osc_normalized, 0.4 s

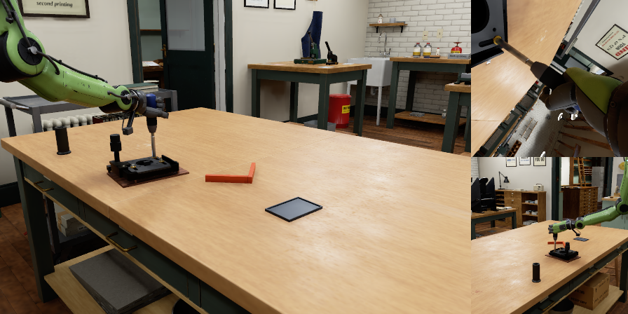R 574 -303 181, 76 -64 -14, 62 77 -16, 0, tips 36 61 104, 20 35 72, 6 34 72, -9 29 68. Base. Camera -476 -916 389, 89 34 -29, 36 -93 -1

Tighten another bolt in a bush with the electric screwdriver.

[0.013, -0.008, -0.035, 0.000, 0.000, 0.000, 1.00, 0.000, 0.000, 0.000, 0.000, 0.000, 0.000, 0.000, 0.000, 0.000, -0.003, -0.002, 0.008, 0.000, 0.000, 0.000]
